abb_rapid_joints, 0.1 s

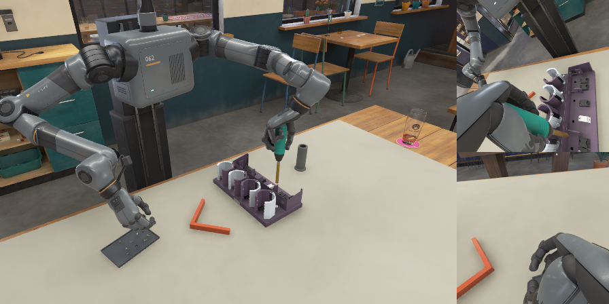R joints -39 58 -1 131 45 -39 70, 388 -321 75, 8 64 -77, 84 -46 -29, 4, tips 17 32 108, 25 61 109, 6 44 75, -13 41 66. L joints 72 36 -56 72 108 -98 -100, 590 67 233, 15 -4 -99, 85 52 11, 28, tips 17 -25 123, 26 -70 124, 6 -69 124, -14 -43 56. Torso joints 678. Base. Camera 1042 -695 731, -57 64 -51, 75 66 -1
T_ROB_R: MoveAbsJ [-39.2,58.2,-0.6,130.6,45.2,-39.0,70.0], vmax, fine, tool0;
T_ROB_R: g_MoveTo 3.9;
T_ROB_R: Set_thumb [17.0,32.1,107.7];
T_ROB_R: Set_index [25.2,61.2,109.0];
T_ROB_R: Set_middle [5.6,43.7,75.1];
T_ROB_R: Set_ring [-13.1,40.6,66.3];
T_ROB_L: MoveAbsJ [72.3,36.1,-55.7,72.3,108.2,-98.3,-100.0], vmax, fine, tool0;
T_ROB_L: g_MoveTo 27.8;
T_ROB_L: Set_thumb [17.0,-25.3,123.4];
T_ROB_L: Set_index [25.7,-70.4,124.5];
T_ROB_L: Set_middle [5.6,-68.7,124.1];
T_ROB_L: Set_ring [-13.6,-42.9,56.4];
Set_torso [678.3];
Set_base [0.0,0.0,0.0];

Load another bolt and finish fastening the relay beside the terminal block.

T_ROB_R: MoveAbsJ [-42.3,53.8,-1.5,129.1,27.6,-41.8,71.5], vmax, fine, tool0;
T_ROB_R: g_MoveTo 4.1;
T_ROB_R: Set_thumb [17.0,31.8,107.7];
T_ROB_R: Set_index [25.1,61.3,109.0];
T_ROB_R: Set_middle [5.6,43.7,75.2];
T_ROB_R: Set_ring [-13.4,40.6,66.0];
T_ROB_L: MoveAbsJ [71.3,34.7,-58.0,68.8,106.5,-97.1,-104.4], vmax, fine, tool0;
T_ROB_L: g_MoveTo 12.4;
T_ROB_L: Set_thumb [19.9,-52.3,114.4];
T_ROB_L: Set_index [25.7,-56.4,121.5];
T_ROB_L: Set_middle [4.6,-57.7,120.2];
T_ROB_L: Set_ring [-13.4,-42.1,56.9];
Set_torso [679.9];
